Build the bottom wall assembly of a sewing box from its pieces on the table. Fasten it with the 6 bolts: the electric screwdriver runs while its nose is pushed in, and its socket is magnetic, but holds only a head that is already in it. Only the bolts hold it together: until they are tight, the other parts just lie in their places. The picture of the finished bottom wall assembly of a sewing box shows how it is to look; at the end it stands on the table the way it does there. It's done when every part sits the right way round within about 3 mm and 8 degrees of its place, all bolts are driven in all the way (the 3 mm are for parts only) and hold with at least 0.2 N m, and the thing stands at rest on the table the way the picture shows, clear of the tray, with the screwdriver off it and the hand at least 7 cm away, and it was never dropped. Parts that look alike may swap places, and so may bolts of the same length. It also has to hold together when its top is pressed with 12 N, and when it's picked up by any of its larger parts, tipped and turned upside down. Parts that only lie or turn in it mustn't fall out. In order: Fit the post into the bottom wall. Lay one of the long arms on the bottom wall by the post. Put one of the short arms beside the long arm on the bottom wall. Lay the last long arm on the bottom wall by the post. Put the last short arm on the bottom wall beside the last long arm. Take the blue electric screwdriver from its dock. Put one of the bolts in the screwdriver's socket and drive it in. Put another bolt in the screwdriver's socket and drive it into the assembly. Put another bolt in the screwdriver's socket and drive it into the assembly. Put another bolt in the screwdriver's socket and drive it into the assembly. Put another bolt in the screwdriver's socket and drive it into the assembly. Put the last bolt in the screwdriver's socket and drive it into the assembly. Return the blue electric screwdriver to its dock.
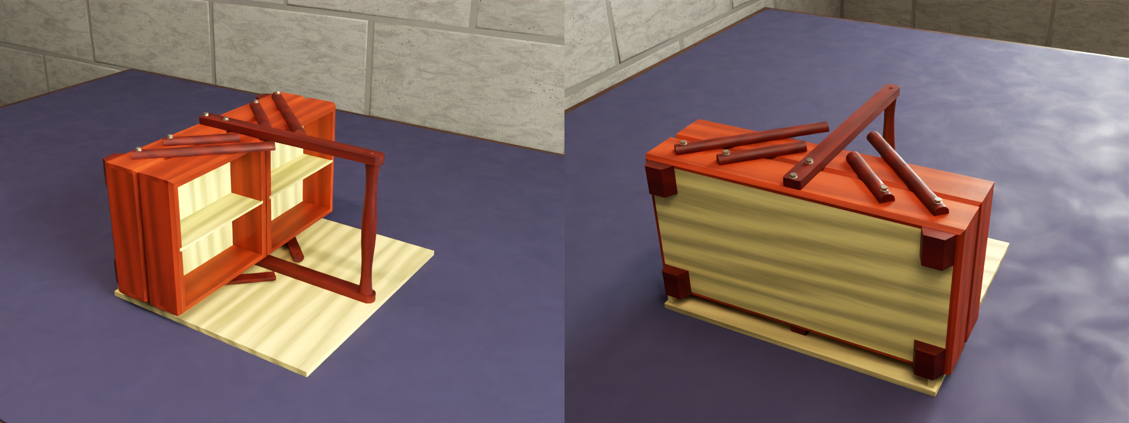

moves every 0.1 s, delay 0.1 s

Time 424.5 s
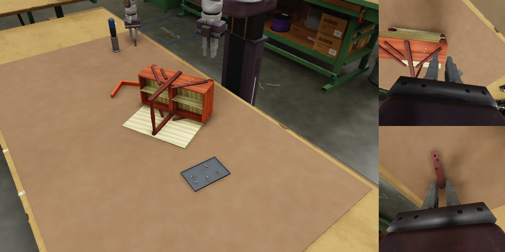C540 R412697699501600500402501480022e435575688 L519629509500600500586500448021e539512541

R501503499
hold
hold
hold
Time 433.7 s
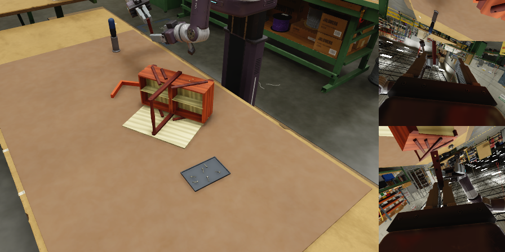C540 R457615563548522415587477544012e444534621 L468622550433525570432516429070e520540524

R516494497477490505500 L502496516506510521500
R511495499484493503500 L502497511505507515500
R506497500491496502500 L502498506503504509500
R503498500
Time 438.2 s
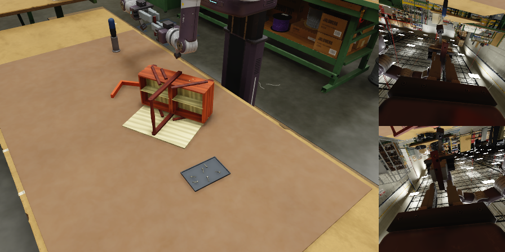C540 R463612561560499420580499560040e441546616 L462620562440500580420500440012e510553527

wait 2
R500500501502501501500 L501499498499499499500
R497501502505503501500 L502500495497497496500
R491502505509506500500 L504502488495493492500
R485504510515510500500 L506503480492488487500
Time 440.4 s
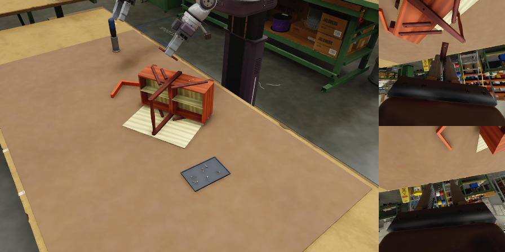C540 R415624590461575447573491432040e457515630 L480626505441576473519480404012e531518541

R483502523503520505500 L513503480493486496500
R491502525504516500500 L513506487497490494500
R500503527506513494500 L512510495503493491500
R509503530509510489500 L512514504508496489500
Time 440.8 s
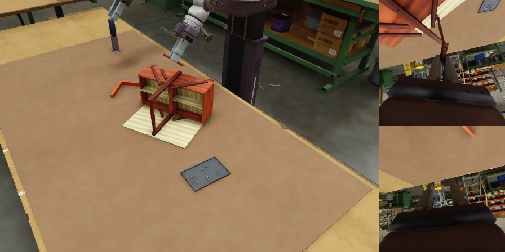C540 R408626601445576467549498413040e458515630 L486628495455577455536469412012e531520543

R516503532510507485500 L512516510512498487500
R520503532509506481500 L512517513515499485500
R522503532509507480500 L512516514516500485500
R521502532509507479500 L513517515517500485500
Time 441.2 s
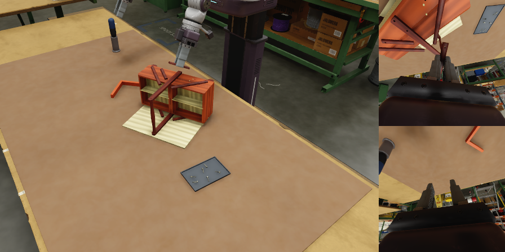C540 R414627613459589481540499408040e460511634 L490634498471590467535477409012e529521541

R521502532509507479500 L514517514516500485500
R522502532508507478500 L514516513516500485500
R519501528506506481500 L511517512514500488500
R513500520504504486500 L507520509510500491500
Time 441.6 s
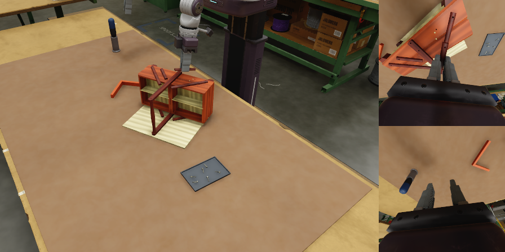C540 R424628628490599497529500404040e458508640 L496643505494600493531495405012e523526535

R508500513503503492500 L504521505505500495500
L503518503
L502512501
hold
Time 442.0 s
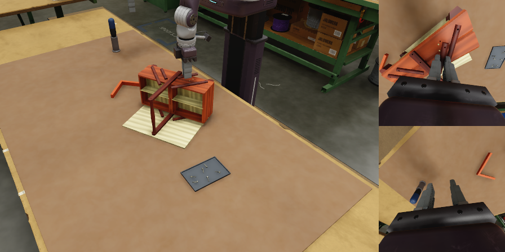C540 R427628632500600500525500403040e457509641 L498651507500600500531500405012e520533532

L501500500
hold
hold
hold
hold
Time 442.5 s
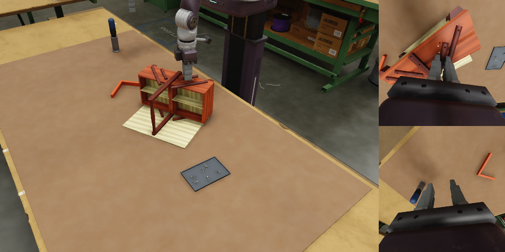C540 R427628632500600500525500403040e457509641 L498652507500600500531500405012e520533532

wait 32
L500501502
L500503504
L499505506
L499506507
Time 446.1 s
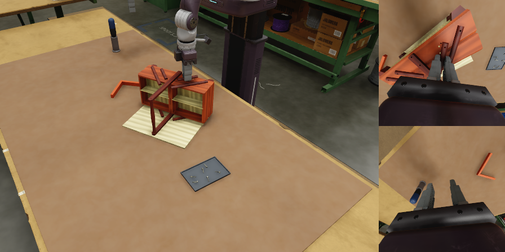C540 R427628632500600500525500403040e457509641 L497653508500600500531500405012e519534532

L500506506
L500504504
L500503502
L501503500
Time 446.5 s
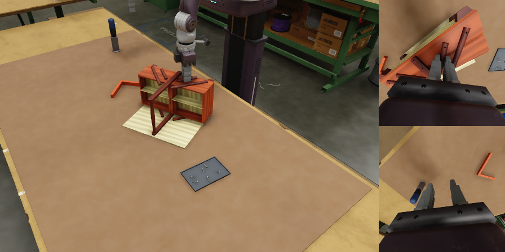C540 R427628632500600500525500403040e457509641 L497656510500600500531500405012e518535532

L501502500
L501501500
L501501501
hold
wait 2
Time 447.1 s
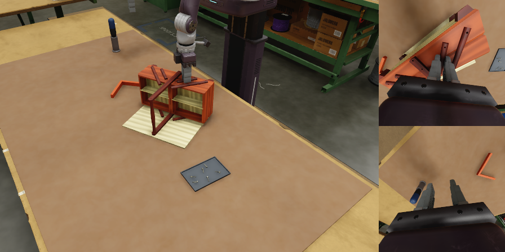C540 R427628632500600500525500403040e457509640 L497656510500600500531500405012e518536532

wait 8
L501500501
L501499501
hold
L501498500
hold
hold
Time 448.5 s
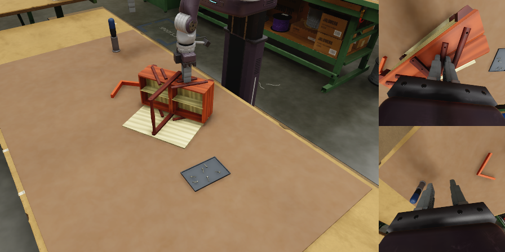C540 R427628632500600500525500403040e457509641 L497656510500600500531500405012e518536532

hold
hold
L501500501500500500514
L501499501500500500508
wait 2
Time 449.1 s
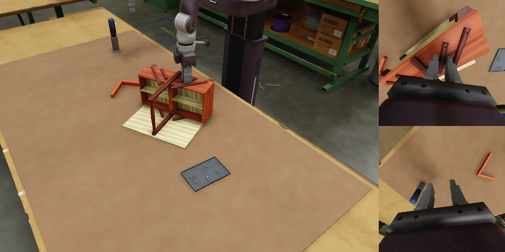C540 R427628632500600500525500403040e457509641 L497656510500600500531500405020e518536532

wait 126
R501500501
R497501504500501500500 L501490501
R492501509500504500522 L501478501
R484503517500507500500 L507469501500494500500
R475505525500510500500 L515465501501486500500
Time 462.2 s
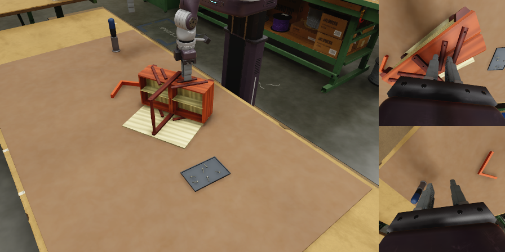C540 R424629634500600500521500402062e455510643 L497650510500600500532500405020e521529534

R469505532500512500500 L525465500501477500500
R465505535500512500500 L534469499500470499500
R463506536500511501500 L538473499500467499500
R462507537501511501500 L536475499501468500500
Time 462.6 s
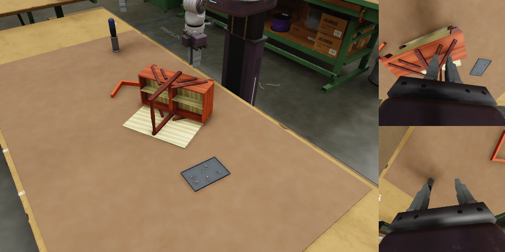C540 R410632647501600499505499400062e446517652 L508636510500600500563500423020e532517538

R462507537501510501500 L529481499501475500500
R463508536501509501500 L519488499500483499500
R469512531501507501500 L510494499500491499500
R476516524501506501500
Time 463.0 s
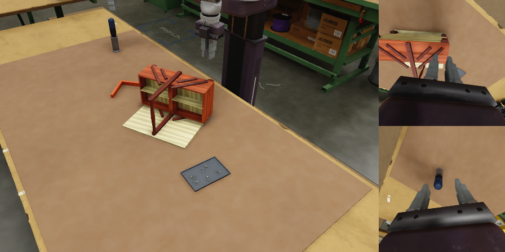C540 R394635662501600499491499400062e438527660 L518629509500600500585500447020e538512540

R486518514
R495517505
R500511501
R502503500500500501500
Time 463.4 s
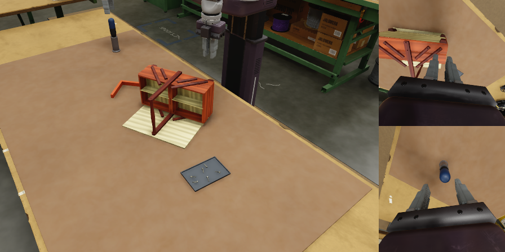C540 R389643667501600500487500401062e434534662 L519629509500600500585500448020e538512540

hold
hold
hold
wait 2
R501500500500500500490
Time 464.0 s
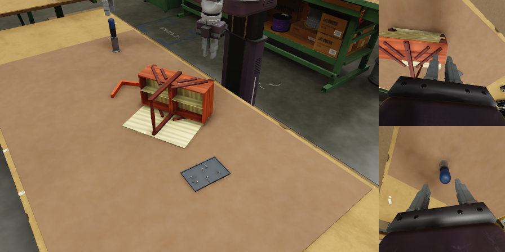C540 R389644667500600500487500401062e435534662 L519629509500600500585500448020e538512540

R501504499
R501510498
R501520498
R501528498
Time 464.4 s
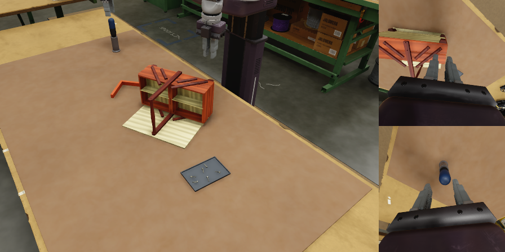C540 R389646667501600500487500401052e434536662 L519629509500600500585500448020e538512540

R502532497
R502532496
R502528496
R502522496
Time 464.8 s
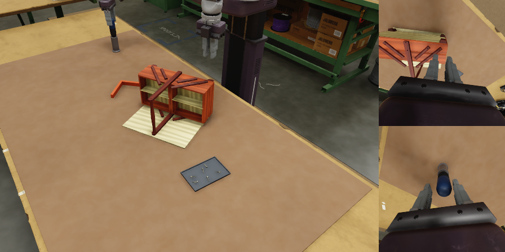C540 R389659666501600500487500401052e430546662 L519629509500600500585500448020e538512540

R502516498
R502512500
R501509501
R501506500
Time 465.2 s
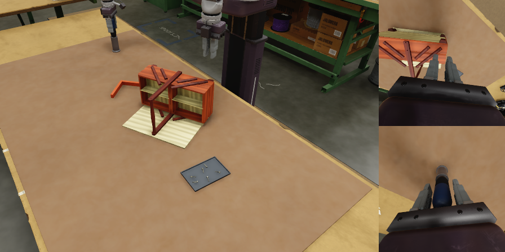C540 R389668665501600500487500401052e429553661 L519629509500600500585500448020e538512540

hold
hold
hold
R501499500500500500460
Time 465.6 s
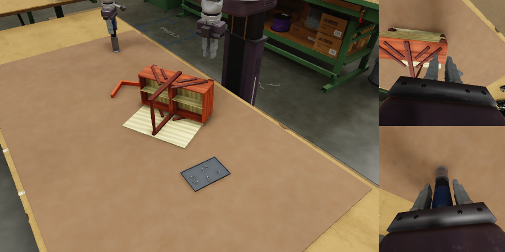C540 R389670665501600500487500401052e428555661 L519629509500600500585500448020e538512540

R501499500500500500460
R501499501500500500466
hold
hold
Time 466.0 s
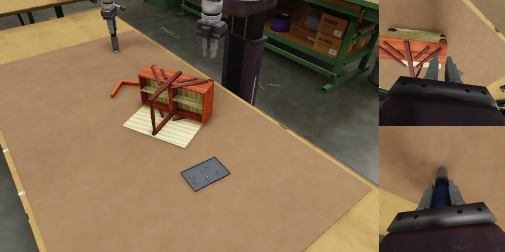C540 R389670665501600499487500401034e428555661 L519629509500600500585500448020e538512540

hold
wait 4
R501495501
R502490501
R502477500
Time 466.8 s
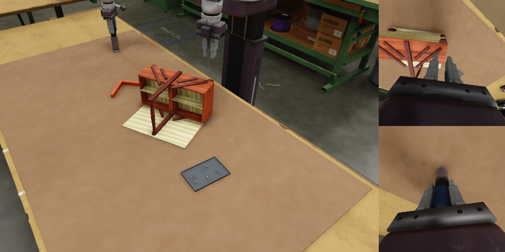C540 R389669665501600499487499401034e428554662 L519629509500600500585500448020e538512540

R502464500
R502455499
R502451499500500500500
R501449499
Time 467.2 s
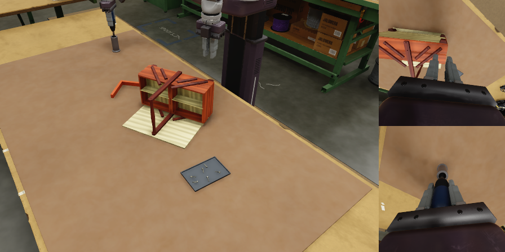C540 R390656665500600500487500401034e431543661 L519629509500600500585500448020e538512540

R500448501
R499448501
R500448501
R501451500
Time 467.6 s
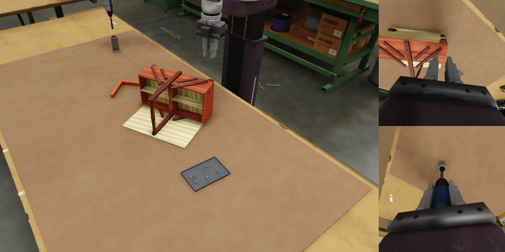C540 R389633665500600500487500401034e440525660 L519629509500600500585500448020e538512540

R500455499
R500465498
R500476499
R501487500
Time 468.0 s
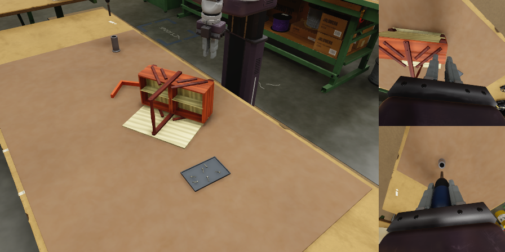C540 R389618665500600500487500401034e444518660 L519629509500600500585500448020e538512540

R501494500
hold
hold
hold
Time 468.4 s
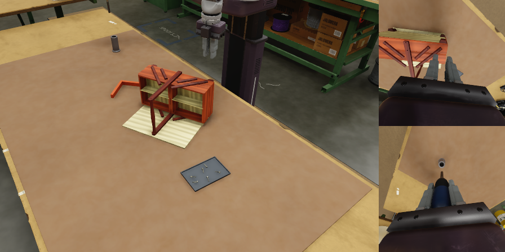C540 R389615665501600500487500401034e445517660 L519629509500600500585500448020e538512540

B500502500
B502508500
B505518500
B507528500
B509537500
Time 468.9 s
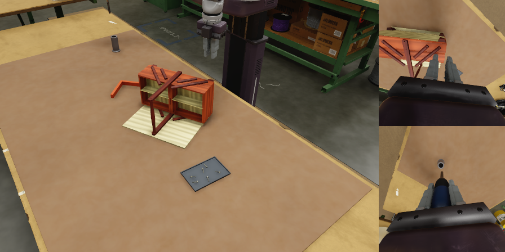C540 R390615661501600499487499401034e448517653 L520629505500600499585500448020e541512533

B512546500
B514553500
B515558500
B516562500
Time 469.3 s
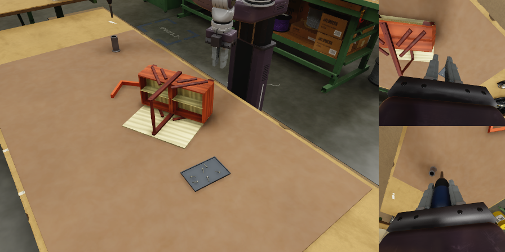C540 R398615643501600500487500401034e454517638 L528629488500600500585500448020e547512518

B517566501
B517567501
B516566500
L502499500 B516564500
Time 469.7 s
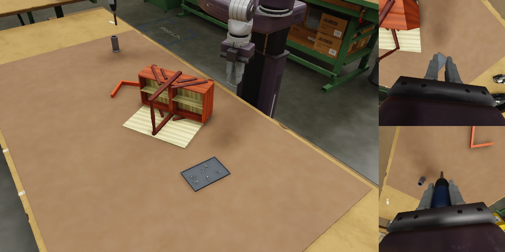C540 R408615617501600500487500401034e465517612 L539629461500600500585500448020e558512492

B515560500
B514555500
B512548500
B510540500
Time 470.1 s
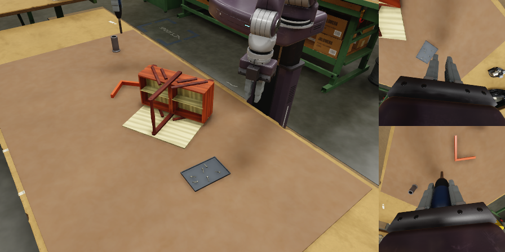C540 R419614592500600500487500401034e475517587 L549629436500600500585500448020e568512468

B508532500
B506522500
B503512500
hold
